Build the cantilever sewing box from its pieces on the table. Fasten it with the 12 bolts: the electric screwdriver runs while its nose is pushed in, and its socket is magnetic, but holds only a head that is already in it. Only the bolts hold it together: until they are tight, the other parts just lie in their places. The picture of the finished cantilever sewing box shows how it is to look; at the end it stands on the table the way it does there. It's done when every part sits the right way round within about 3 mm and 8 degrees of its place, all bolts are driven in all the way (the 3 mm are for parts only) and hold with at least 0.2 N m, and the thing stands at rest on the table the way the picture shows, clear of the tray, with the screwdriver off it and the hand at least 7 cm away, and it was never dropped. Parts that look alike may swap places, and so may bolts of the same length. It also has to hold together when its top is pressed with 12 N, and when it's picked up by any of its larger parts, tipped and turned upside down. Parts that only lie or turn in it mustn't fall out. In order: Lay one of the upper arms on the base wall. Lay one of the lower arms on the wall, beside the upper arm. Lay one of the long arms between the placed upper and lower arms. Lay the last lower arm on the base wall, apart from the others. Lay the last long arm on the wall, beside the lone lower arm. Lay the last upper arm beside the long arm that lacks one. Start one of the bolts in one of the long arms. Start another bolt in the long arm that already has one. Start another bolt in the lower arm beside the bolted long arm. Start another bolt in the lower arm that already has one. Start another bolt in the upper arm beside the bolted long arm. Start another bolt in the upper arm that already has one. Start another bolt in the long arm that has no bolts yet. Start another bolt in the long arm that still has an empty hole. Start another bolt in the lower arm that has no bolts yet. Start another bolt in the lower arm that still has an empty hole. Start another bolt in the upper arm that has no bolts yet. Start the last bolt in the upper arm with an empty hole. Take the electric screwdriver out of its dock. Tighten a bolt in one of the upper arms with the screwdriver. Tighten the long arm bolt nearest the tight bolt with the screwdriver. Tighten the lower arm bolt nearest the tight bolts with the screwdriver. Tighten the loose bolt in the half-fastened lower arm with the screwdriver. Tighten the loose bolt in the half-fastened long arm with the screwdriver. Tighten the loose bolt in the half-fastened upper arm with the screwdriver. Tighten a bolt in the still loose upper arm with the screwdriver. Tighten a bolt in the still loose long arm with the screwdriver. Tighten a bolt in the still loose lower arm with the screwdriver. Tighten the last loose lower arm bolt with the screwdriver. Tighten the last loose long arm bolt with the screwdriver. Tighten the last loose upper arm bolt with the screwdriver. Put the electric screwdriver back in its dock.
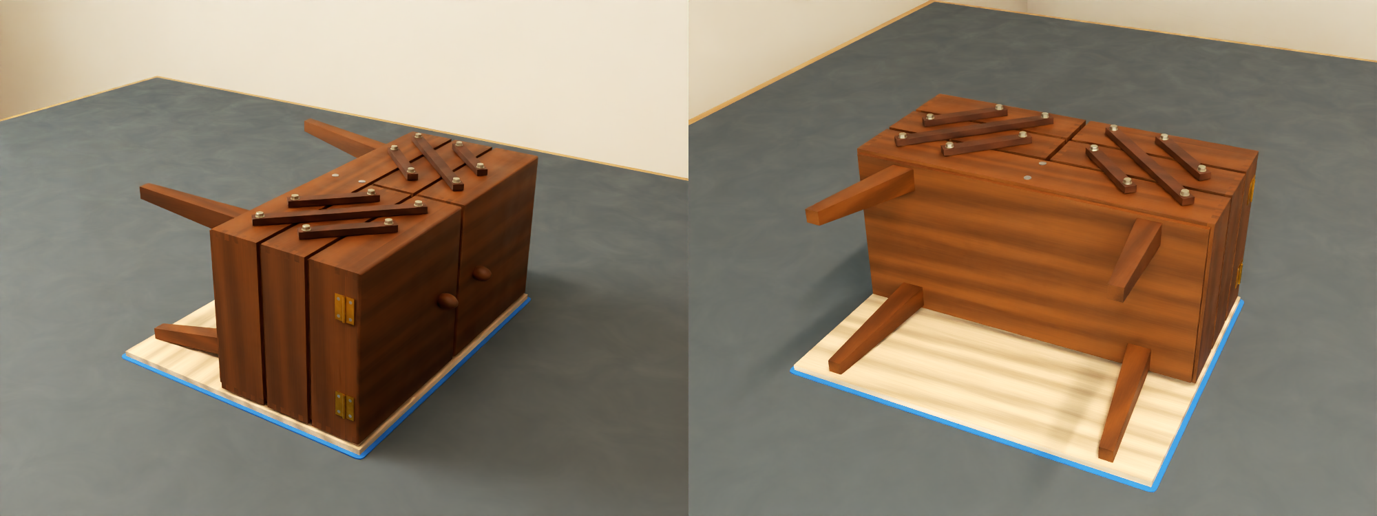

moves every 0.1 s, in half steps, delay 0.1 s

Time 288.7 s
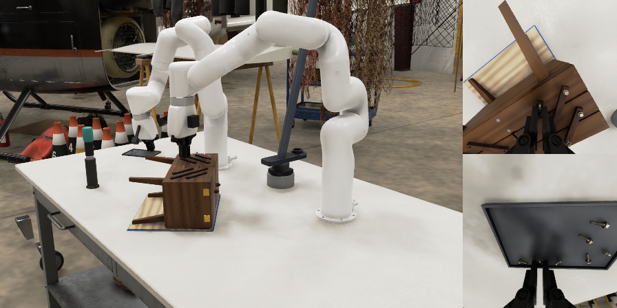C516 R409656820516595527408504538008e461524767 L462618658500600500561500579006e561523635

hold
hold
hold
R500502500500500500492
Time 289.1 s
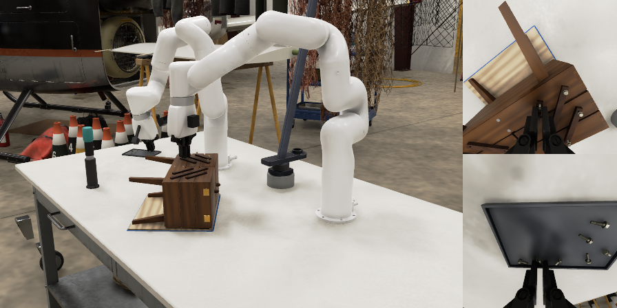C516 R409656820516595527408504538008e461524767 L462618658500600500561500579006e561523635

L500502497
hold
hold
L501502498
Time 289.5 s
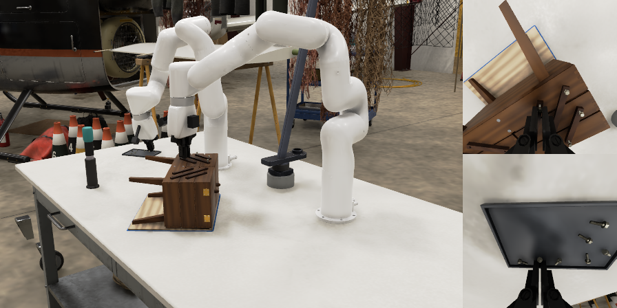C516 R408656820515595527408504538002e461524767 L462618658500600500561500579006e561523635

hold
L500502500
L499500502
hold
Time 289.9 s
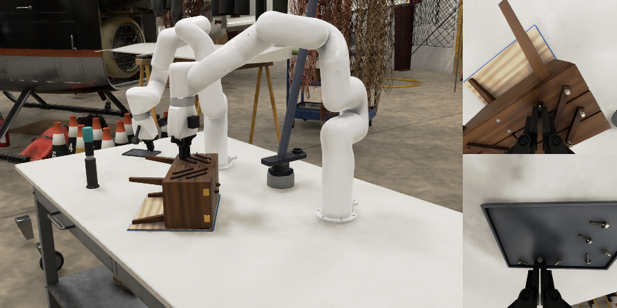C516 R408656820516595527408504538002e461524767 L462618658500600500561500579006e561523635

L501500498
hold
L503500500
R500496500 L502500501
R501486498 L499502502
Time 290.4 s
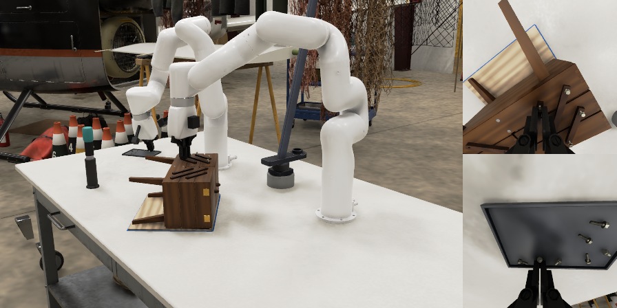C516 R408656820516595527408504538002e461524767 L463618658500600500561500579006e561523635

R500470497 L497502500
R498456499 L500500497
R498454499 L503502497
R498460499 L502502501
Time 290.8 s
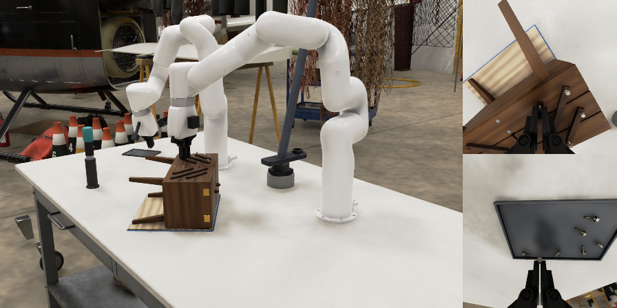C516 R409651820515595527408504538002e466523767 L463618658500600500561500579006e561523635

R500470500
R499482502 L497502503
R497490503 L498502499
L501502498
